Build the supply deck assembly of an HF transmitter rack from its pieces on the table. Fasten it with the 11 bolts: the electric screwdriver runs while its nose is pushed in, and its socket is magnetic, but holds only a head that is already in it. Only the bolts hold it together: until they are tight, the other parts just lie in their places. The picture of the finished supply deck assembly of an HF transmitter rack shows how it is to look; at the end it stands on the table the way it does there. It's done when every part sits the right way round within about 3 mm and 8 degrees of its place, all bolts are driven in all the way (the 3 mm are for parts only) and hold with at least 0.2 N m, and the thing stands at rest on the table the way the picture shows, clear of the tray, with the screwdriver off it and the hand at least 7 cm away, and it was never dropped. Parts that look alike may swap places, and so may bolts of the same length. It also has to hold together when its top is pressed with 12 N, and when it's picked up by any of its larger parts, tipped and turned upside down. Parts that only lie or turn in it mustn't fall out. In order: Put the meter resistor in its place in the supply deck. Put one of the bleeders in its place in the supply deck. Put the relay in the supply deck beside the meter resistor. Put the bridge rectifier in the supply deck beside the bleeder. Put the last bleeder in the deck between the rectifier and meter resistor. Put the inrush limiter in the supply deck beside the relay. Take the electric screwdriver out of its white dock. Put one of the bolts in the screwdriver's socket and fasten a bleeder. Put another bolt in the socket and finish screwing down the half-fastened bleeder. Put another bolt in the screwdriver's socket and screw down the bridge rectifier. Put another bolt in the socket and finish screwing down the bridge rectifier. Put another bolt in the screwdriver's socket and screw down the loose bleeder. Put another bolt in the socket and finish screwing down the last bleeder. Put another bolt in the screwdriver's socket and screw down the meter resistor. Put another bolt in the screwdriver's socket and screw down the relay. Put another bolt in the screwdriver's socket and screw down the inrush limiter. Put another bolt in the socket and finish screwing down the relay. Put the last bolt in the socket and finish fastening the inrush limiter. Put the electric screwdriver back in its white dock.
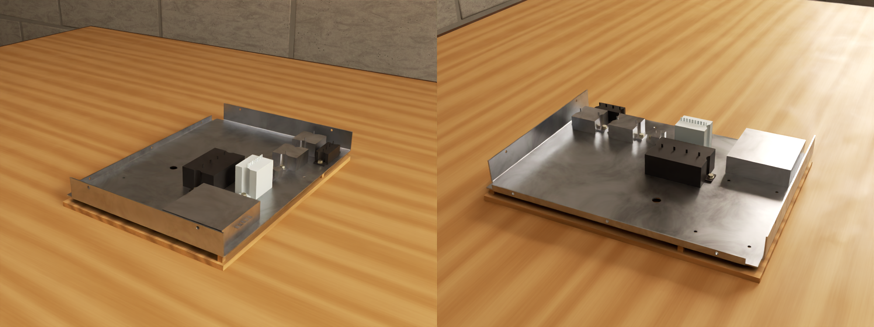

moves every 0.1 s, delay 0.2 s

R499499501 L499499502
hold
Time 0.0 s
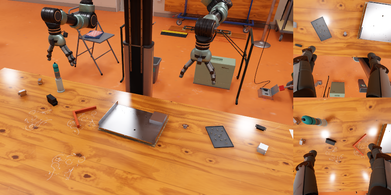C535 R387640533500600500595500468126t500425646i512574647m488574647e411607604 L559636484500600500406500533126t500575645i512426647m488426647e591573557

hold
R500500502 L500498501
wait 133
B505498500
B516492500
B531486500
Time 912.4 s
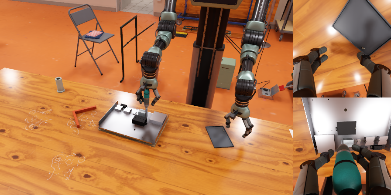C535 R502679496495600496407497537054t500465645i512537647m488535647e529610573 L612697463506600493435510576075t500547646i512454647m488455646e634610537

Rt500498500
hold
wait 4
R501501503
R501498503
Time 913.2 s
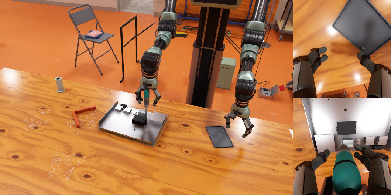C535 R502679496495600496407497537060t500461645i512538647m488538646e529610573 L612697463506600493435510576075t500547646i512454647m488455646e634610537

R500494503
R500490502
R500490502
hold
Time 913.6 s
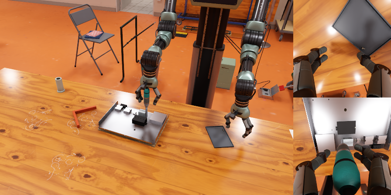C535 R502677496496600497407497537060t500461645i512538647m488538646e529610574 L612697462506600493435510576075t500547646i512454647m488455646e634610537

hold
hold
hold
hold
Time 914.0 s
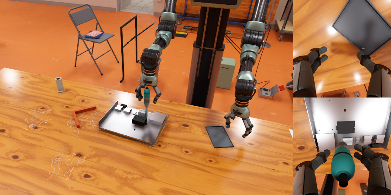C535 R502675496496600497407497537060t500461645i512538647m488538646e529610574 L612697463506600493435510576075t500547646i512454647m488455646e634610537

hold
hold
hold
hold
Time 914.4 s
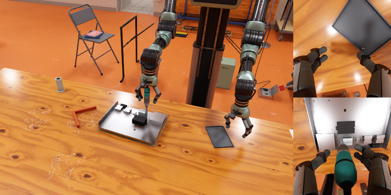C535 R502675496496600497407497537060t500461645i512538647m488538646e529610574 L612697463506600493435510576075t500547646i512454647m488455646e634610537

hold
hold
hold
hold
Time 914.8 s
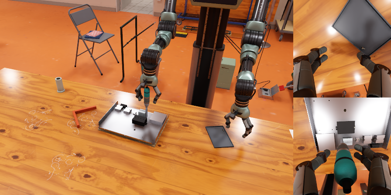C535 R502675496496600497407497537060t500461645i512538647m488538646e529610574 L612697463506600493435510576075t500547646i512454647m488455646e634610537

hold
hold
hold
hold
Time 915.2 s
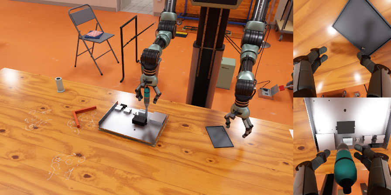C535 R502675496496600497407497537060t500461645i512538647m488538646e529610574 L612697463506600493435510576075t500547646i512454647m488455646e634610537

hold
hold
hold
hold
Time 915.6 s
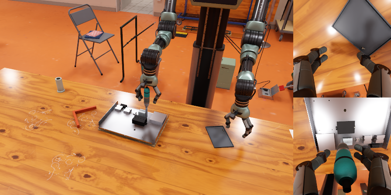C535 R502675496496600497407497537060t500461645i512538647m488538646e529610574 L612697463506600493435510576075t500547646i512454647m488455646e634610537

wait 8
R500499500500500499500
R499500499501500497500
R499502499501500497500
R499505500
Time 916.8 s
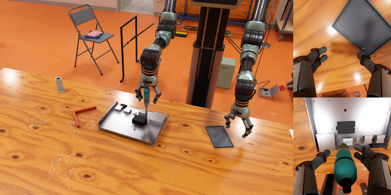C535 R502676496498600498407499537060t500461645i512538647m488538646e528610573 L612697463506600493435510576075t500547646i512454647m488455646e634610537

R501505501
R501502501500500500500
hold
hold
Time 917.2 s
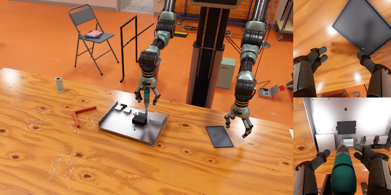C535 R502678496499600498407500537060t500461645i512538647m488538646e527609572 L612697463506600493435510576075t500547646i512454647m488455646e634610537

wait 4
Rt500507500i500493500m500493500
Rt500512500i500488500m500488500
Rt500512500i500488500m500488500
Rt500512500i500488500m500488500
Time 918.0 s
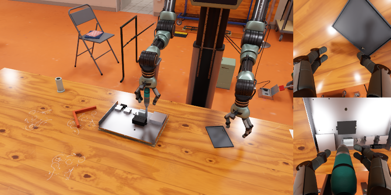C535 R502678496499600498407500537049t500467646i512533647m488533647e527609572 L612697463506600493435510576075t500547646i512454647m488455646e634610537

Rt500512500i500488500m500488500
Rt500512500i500488500m500488500
Rt500501499i500499499m500499499
Rt500508496i500492497m500496498
